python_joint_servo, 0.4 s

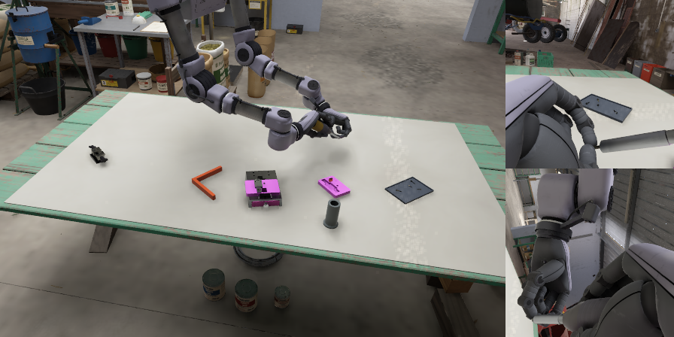R joints 12 -3 71 90 -63 -138, 540 -2 169, 70 54 -47, -20 78 60, 18, tips 16 29 125, 22 63 126, 5 61 125, -12 55 122, -30 57 109. L joints 11 -8 66 50 -23 -13, 588 77 99, 34 -66 -66, -94 -26 -23, 0, tips 15 -41 108, 21 -52 109, 5 -44 67, -12 -41 60, -27 -38 54. Torso joints 605. Base. Camera 801 -1189 827, -34 74 -58, 90 43 1
right.servo_j([0.205, -0.057, 1.243, 1.562, -1.093, -2.409])
right.gripper.move(0.018)
right.move_thumb(0.016, 0.029, 0.125)
right.move_index(0.022, 0.063, 0.126)
right.move_middle(0.005, 0.061, 0.125)
right.move_ring(-0.012, 0.055, 0.122)
right.move_little(-0.030, 0.057, 0.109)
left.servo_j([0.199, -0.135, 1.159, 0.871, -0.400, -0.233])
left.gripper.move(0.000)
left.move_thumb(0.015, -0.041, 0.108)
left.move_index(0.021, -0.052, 0.109)
left.move_middle(0.005, -0.044, 0.067)
left.move_ring(-0.012, -0.041, 0.060)
left.move_little(-0.027, -0.038, 0.054)
torso.move(0.605)
base.move(0.000, 0.000, 0.000)

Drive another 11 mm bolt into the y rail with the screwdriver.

right.servo_j([0.204, -0.058, 1.247, 1.559, -1.093, -2.404])
right.gripper.move(0.004)
right.move_thumb(0.020, 0.069, 0.106)
right.move_index(0.020, 0.037, 0.115)
right.move_middle(0.004, 0.051, 0.121)
left.servo_j([0.200, -0.134, 1.154, 0.880, -0.398, -0.241])
left.move_thumb(0.015, -0.040, 0.108)
left.move_index(0.021, -0.053, 0.109)
left.move_little(-0.028, -0.039, 0.054)
